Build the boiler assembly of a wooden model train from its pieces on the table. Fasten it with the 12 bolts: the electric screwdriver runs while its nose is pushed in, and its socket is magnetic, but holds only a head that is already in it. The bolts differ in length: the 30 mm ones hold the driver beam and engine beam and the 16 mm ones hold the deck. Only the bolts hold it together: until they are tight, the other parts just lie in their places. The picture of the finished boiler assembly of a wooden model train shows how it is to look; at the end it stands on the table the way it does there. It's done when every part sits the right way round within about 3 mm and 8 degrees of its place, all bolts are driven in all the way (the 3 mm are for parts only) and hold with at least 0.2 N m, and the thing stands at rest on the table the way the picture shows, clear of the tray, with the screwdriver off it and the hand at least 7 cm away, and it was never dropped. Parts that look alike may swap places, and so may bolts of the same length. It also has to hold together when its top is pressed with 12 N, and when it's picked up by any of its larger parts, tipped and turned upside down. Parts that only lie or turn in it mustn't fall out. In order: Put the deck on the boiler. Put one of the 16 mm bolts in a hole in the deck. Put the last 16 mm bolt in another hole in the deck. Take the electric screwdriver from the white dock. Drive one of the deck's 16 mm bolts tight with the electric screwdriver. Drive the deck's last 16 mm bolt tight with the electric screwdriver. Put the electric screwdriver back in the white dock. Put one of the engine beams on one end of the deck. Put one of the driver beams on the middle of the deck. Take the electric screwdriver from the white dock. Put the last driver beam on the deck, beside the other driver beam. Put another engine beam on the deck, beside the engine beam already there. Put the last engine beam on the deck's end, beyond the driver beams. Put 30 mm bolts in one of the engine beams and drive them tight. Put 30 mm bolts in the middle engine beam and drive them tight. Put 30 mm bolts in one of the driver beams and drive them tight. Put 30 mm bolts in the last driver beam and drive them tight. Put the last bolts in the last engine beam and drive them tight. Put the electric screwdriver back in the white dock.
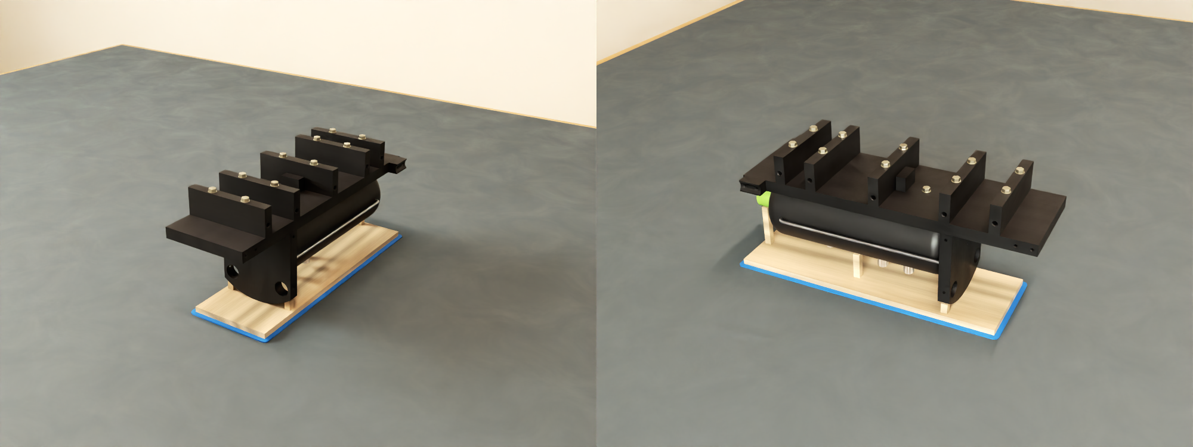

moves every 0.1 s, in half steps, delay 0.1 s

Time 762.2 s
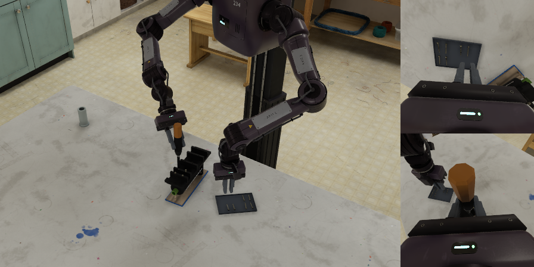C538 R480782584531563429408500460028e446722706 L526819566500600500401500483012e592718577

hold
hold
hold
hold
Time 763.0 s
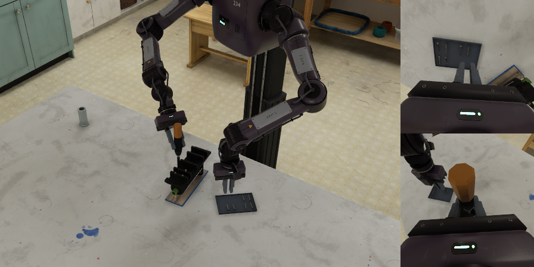C538 R480782584531563429408500460028e446722706 L526819566500600500401500483012e592718577

hold
hold
hold
hold
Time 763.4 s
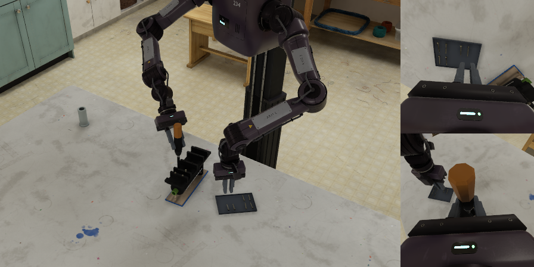C538 R480782584531563429408500460028e446722706 L526819566500600500401500483012e593718577

hold
hold
R499510506
R499512506
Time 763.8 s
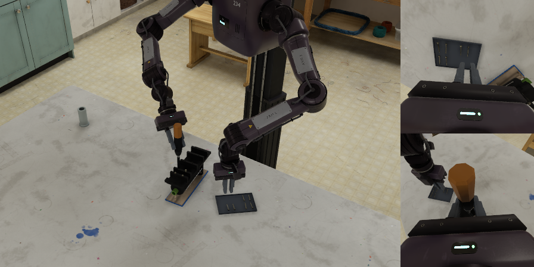C538 R480782584531563429409500460028e446722706 L526819566500600500401500483012e593718577

hold
R502512505
hold
hold
